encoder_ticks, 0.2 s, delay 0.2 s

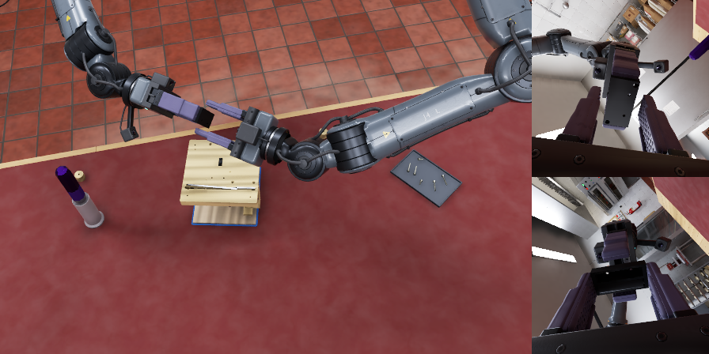R joints 40 49 -80 101 -8 38 -18, 397 -14 348, 0 100 0, -50 0 -87, 59. L joints 38 48 -77 101 -10 37 71, 397 8 347, 1 -100 1, 86 1 -50, 45. Torso joints 605. Base. Camera 874 406 1078, -47 -28 -84, -46 89 -4
2502,2610,1136,3199,1952,2485,1846,59,2477,2598,1168,3196,1936,2472,2861,45,605,0,0,2048

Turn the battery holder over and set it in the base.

2502,2610,1136,3199,1953,2485,1846,49,2470,2638,1175,3204,1934,2503,2853,45,605,0,0,2048
